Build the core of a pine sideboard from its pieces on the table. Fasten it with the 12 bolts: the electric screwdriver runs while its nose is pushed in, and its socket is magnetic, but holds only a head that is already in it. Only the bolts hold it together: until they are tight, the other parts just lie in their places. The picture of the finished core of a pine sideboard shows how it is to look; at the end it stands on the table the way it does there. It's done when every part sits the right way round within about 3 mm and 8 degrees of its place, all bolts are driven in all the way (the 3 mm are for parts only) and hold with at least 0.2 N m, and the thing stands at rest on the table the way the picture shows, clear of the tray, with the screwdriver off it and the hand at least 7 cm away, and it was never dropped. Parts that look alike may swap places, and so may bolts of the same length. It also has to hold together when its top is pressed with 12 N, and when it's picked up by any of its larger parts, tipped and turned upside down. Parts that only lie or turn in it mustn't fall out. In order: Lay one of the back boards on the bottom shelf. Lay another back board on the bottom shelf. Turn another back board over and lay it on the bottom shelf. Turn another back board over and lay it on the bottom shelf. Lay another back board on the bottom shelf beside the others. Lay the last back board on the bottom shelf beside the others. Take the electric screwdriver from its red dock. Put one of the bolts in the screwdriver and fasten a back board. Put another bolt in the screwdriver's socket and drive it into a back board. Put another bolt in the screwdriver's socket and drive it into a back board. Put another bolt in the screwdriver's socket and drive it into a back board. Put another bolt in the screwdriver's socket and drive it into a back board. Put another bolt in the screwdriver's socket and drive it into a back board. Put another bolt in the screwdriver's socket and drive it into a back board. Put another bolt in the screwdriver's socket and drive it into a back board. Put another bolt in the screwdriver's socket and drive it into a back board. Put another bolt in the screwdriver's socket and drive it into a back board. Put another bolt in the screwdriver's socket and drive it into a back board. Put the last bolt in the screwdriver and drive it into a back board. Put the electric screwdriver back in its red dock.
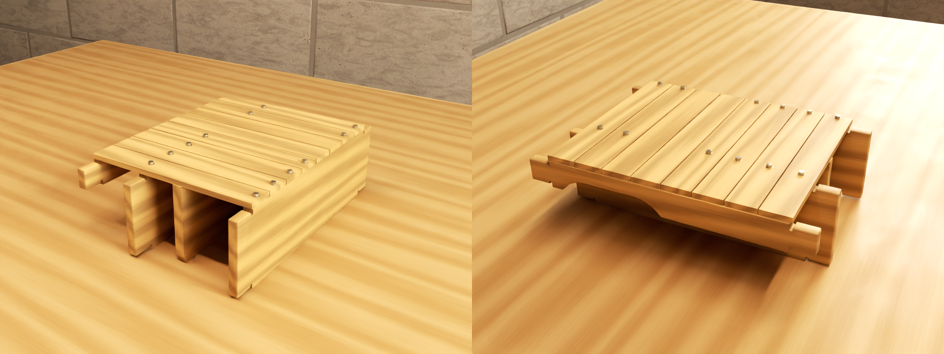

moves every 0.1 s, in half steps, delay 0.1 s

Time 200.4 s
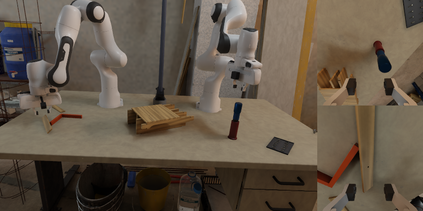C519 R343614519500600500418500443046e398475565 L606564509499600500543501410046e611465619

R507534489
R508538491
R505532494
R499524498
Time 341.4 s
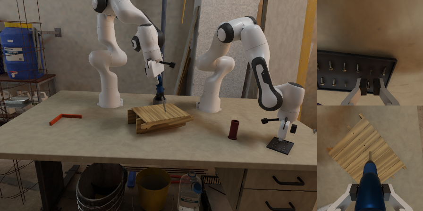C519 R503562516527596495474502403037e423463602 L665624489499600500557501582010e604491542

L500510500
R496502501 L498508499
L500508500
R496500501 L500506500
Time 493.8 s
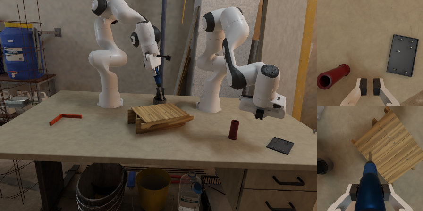C519 R497557548528596494475502403037e410469636 L633595487526590536579502439010e587477559

R481516520501500504500 L563524495483568513500
R494512508 L566524497486568515500
R499504502 L564526497488568516500
L564528497491566517500
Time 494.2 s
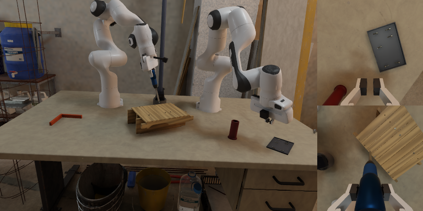C519 R494560551526596495474502403037e408470638 L647600486528595513539502408010e595475560

L561530496493566519500
L560534496496566520500
L558536497498566520500
L556542498500566521500
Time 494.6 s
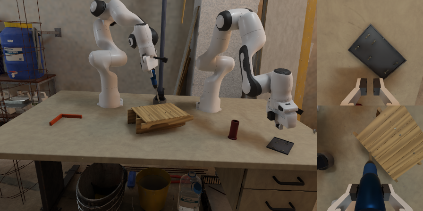C519 R494560551526596495475502403037e408470638 L659607485517599500490502401010e608478557

L549546497502566520500
L539548498503560518500
L527546498505552515500e549532483
L515536500505538511500
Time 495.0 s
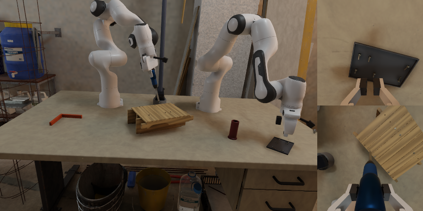C519 R494560551526596495474502403037e408470638 L668617485503600499447501415010e621485554

L504524501504524507500
L502512499501512502500
hold
hold
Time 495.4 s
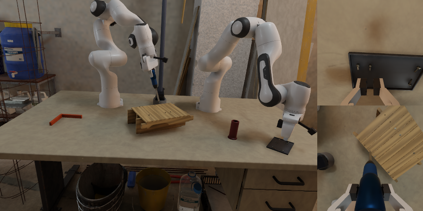C519 R494560551526596495475502403037e408470638 L668621485500600501437501422010e624487552

hold
hold
hold
hold
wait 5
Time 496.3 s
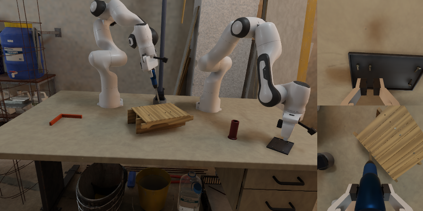C519 R494560551526596495474502403037e408470638 L668620485500600500437501422010e624487552

hold
hold
hold
hold
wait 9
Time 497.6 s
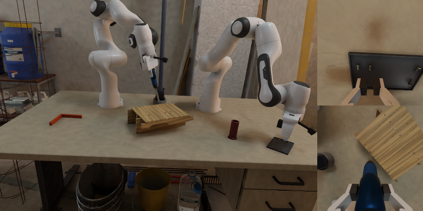C519 R494560551526596495474502403037e408470638 L668620485500600500437501422010e624487552

hold
hold
hold
hold
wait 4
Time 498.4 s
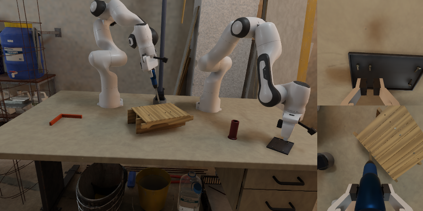C519 R494560551526596495474502403037e408470638 L668620485500600500437501422010e624487552

hold
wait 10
R500500500 L500504500
R502504501 L500510500
R502508501 L499516502
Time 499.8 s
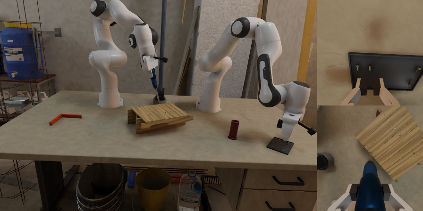C519 R494560551526596495474502403037e408470637 L668621485500600500437501422010e624487552

R502508501 L499520502
R502506499 L500520500
R500506500 L500514500
L500508500
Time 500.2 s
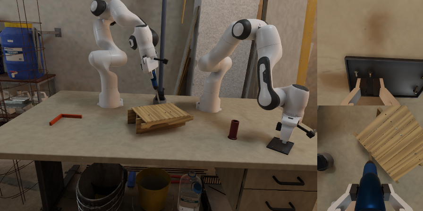C519 R495562551526596495474502403037e409470636 L668625485500600501437501422010e625490550

R496500501 L500508500
R496500499 L500508500
R496500499 L499504498
R502498499502500506500 L499502498
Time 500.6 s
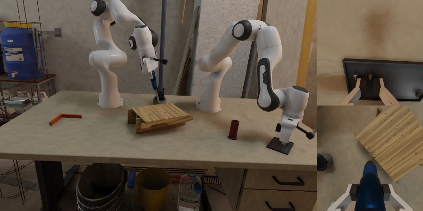C519 R494563551527596495475502403037e409470636 L668627485500600501437501422010e626491549

R512496498502500512500
R525496494503500518500 L500502500
R534496494505500524500
R538496493506500525500
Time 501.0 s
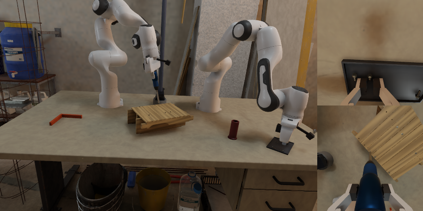C519 R499562550515599498474502403037e415467632 L668627485500600500437500422010e626491549

R538498493503500524500 L500500500500500500490
R530500495503500518500
R520500496504500511500
R510500497502500506500
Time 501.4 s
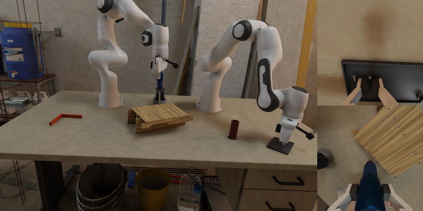C519 R505562549501600500474500403037e423465623 L668627485500600500437500422002e626491549

R504498499501500502500
hold
hold
hold
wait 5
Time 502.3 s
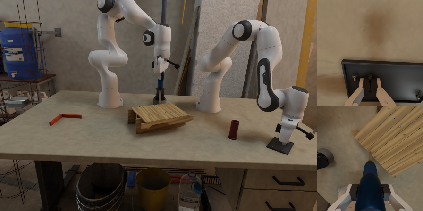C519 R506562549500600500474500403037e424465623 L668627485500600500437500422002e626491549

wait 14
R500502500 L500494500
R500504500 L500484500
R500508500 L498470499498492499500
R500508500 L494458500496478495500
R500510500 L484450501495462489500
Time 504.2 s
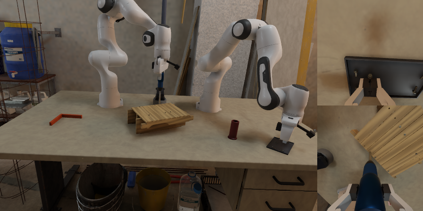C519 R506563549499600500474500403037e424465622 L668623485501600499441500419002e623487552

R500510500 L471448501493448483500
R500510500 L459452502494442479500
L451456503495440478500
R498508501 L446462502497438478500e408480507
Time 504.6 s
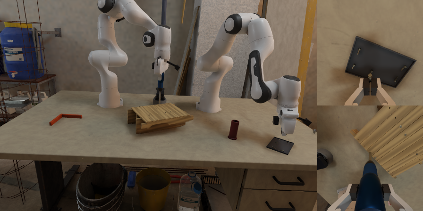C519 R506564549499600501474500403037e424465621 L661612485514599497477500403002e609480555

L444466502499438477500
L440470502503440476500
L440472504508438477500
R500508500 L439474504510438478500
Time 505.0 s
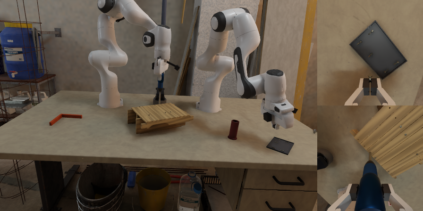C519 R506564549499600501474501403037e424465621 L649605486529596507524500403002e591478557

L437476507512438478500
L435478505514440479500
R498508501 L434478503516440483500e449520490
L433480506518438484500
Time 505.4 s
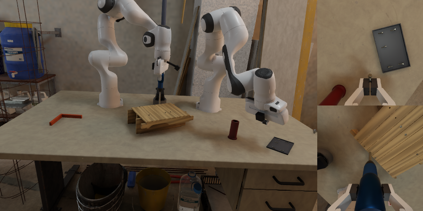C519 R506564549499600501474501403037e424465621 L636600487534589529565500424002e580480557

L431482506519438486500
R501508502 L431484506521438487500
L430484505522438491500
L428486505524438495500
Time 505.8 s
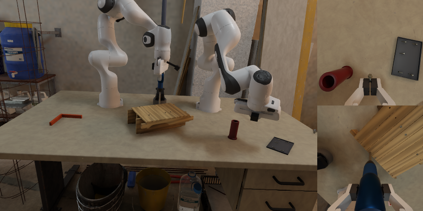C519 R506564549499600501474500403037e424465621 L621596489523581554592499461002e574485552

R498508501 L429486507524436497500
L429488507525436501500e498536465
L428488505524436503500
L428488503525436505500
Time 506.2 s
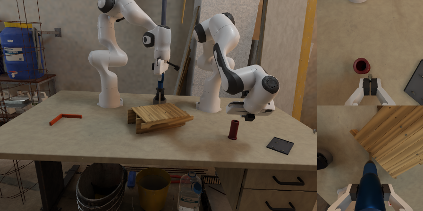C519 R506564549499600501474500403037e424465621 L606592490495570571600499507002e574492546

L427490501523436508500
R500510500 L427492501522436512500
L429492499519436515500
L429494499517436516500e511492503
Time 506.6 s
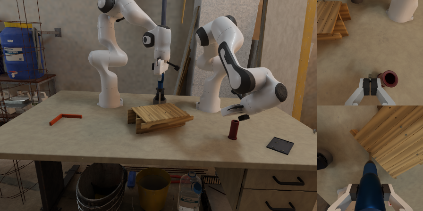C519 R506564549499600501474500403037e424465621 L590590490459557571586499551002e578493544

L429496499515436516500
L429502499514436519500
L430508496512436519500
L439516498510440518500
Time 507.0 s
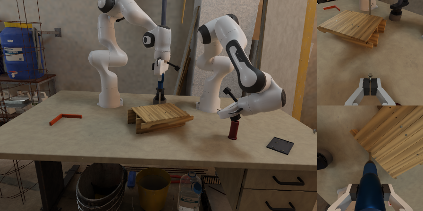C519 R506564549499600501474500403037e425465621 L574590490424543549554499584002e579489547

L455526497505446517500
L472530498504458513500e497498503
L489524499503472510500
R498508501 L498514499499484504500
